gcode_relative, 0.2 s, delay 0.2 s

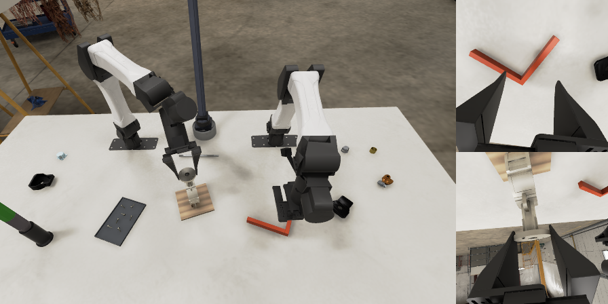R 338 -13 156, 66 22 -72, -32 95 0, 50. L 397 293 103, -2 -1 -100, -4 100 -1, 75. Camera 752 130 717, -66 -3 -75, 0 100 -3

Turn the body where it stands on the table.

T1 G91 G1 X1.9 Y-1.4 Z4.4 A0.5 B-0.2 C6.5 S39.9
T2 G91 G1 X0.0 Y-0.1 Z0.0
